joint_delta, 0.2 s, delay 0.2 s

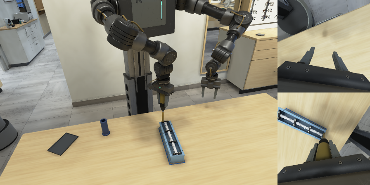R joints 82 7 -121 102 -60 -14 72, 416 -80 188, 0 -1 -100, -93 -37 0, 34. L joints 69 36 -117 103 -54 -24 105, 401 268 116, 0 0 -100, 73 68 0, 60. Torso joints 932. Base. Camera 1123 -507 744, -80 32 -51, 41 91 -7

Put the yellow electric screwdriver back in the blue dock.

R509503507511493506508490 L500501500501500499500500 B500500500
